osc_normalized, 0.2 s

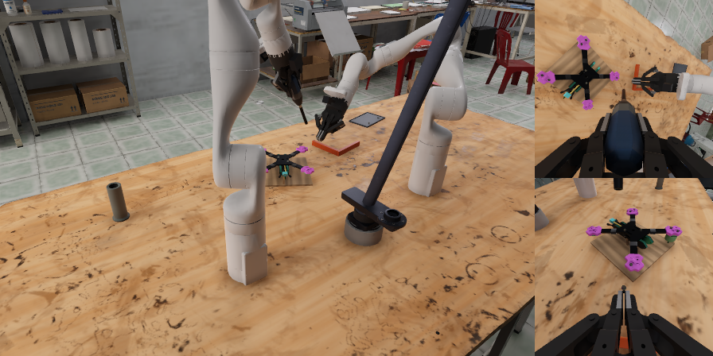R 428 -211 839, -23 73 -64, 96 28 -2, 2. L 377 -34 1064, 11 -45 -89, 27 -84 46, 34. Camera -542 664 1433, 72 -47 -52, -55 -84 0

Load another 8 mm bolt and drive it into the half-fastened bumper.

[0.000, 0.010, 0.003, 0.014, -0.027, 0.032, 1.00, 0.000, 0.000, 0.000, 0.000, 0.000, 0.000, 0.44]
